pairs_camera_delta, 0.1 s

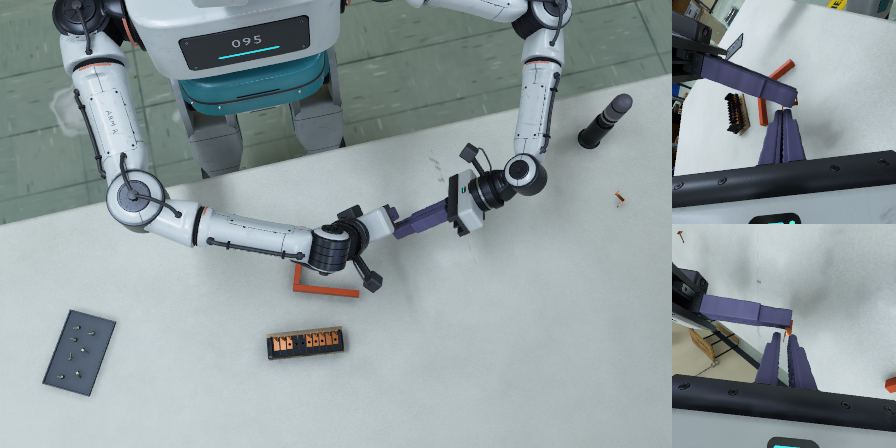R 99 -14 1232, 43 -21 88, -80 38 48, 12. L 123 12 1238, -80 37 47, 16 -63 76, 1. Base. Camera 1278, 1 -28 -96

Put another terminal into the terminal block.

R: position x=+0 y=+0 z=+0 grip=-12 | L: position x=+0 y=+0 z=+0 grip=-1 | base forward=+0 left=+0 turn_left=+0.0
